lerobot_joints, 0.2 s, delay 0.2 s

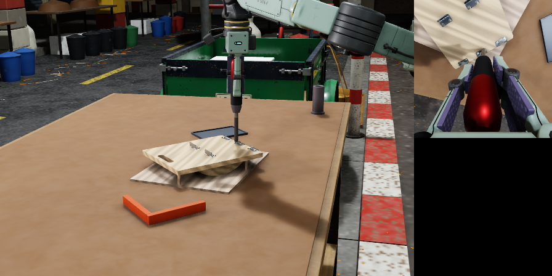R joints -62 105 77 98 74 99 -57, 716 91 193, 2 0 -100, 31 -95 1, 29. Torso joints 608. Base. Camera 386 1511 483, 27 -92 -28, -96 -27 -2
{"j1.pos": -62.2, "j2.pos": 104.6, "j3.pos": 77.1, "j4.pos": 98.4, "j5.pos": 73.7, "j6.pos": 99.3, "j7.pos": -57.2, "grip.pos": 24, "t1.pos": 608.0, "forward.pos": 0.0, "left.pos": 0.0, "turn_left.pos": 0.0}

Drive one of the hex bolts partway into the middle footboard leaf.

{"j1.pos": -62.1, "j2.pos": 104.8, "j3.pos": 77.2, "j4.pos": 98.2, "j5.pos": 73.9, "j6.pos": 99.5, "j7.pos": -57.0, "grip.pos": 12, "t1.pos": 608.0, "forward.pos": 0.0, "left.pos": 0.0, "turn_left.pos": 0.0}
